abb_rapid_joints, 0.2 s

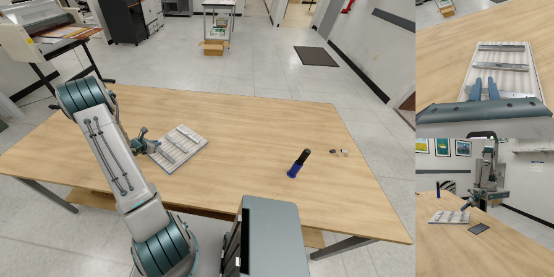R joints 44 47 -3 116 74 -44 164, 319 -487 94, -22 -76 -62, -95 32 -6, 14. Torso joints 532. Base. Head -80 47. Camera -63 72 784, 12 -67 -73, -98 -17 0
MoveAbsJ [44.0,46.8,-2.6,116.2,74.1,-43.8,164.0], vmax, fine, tool0;
g_MoveTo 14.1;
Set_torso [532.2];
Set_base [0.0,0.0,0.0];
Set_head [-80.0,46.8];

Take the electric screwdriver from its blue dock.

MoveAbsJ [58.5,38.4,1.7,123.9,56.1,-29.1,163.5], vmax, fine, tool0;
g_MoveTo 54.1;
Set_base [0.0,-0.1,0.0];
